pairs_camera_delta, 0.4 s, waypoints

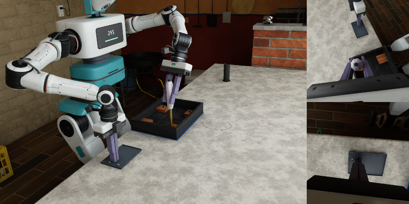R -150 214 1151, 6 92 38, 55 -35 76, 2. L 63 -7 1270, -23 97 5, -75 -21 63, 28. Base. Camera 637, -5 -93 -38

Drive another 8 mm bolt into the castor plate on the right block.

R: position x=+0 y=+1 z=+0 rotation rx=+0.1 ry=+0.0 rz=+0.0 grip=-2 | L: position x=+0 y=+5 z=+2 rotation rx=-0.2 ry=+0.1 rz=+0.3 grip=-28 | base forward=+0 left=+0 turn_left=+0.0
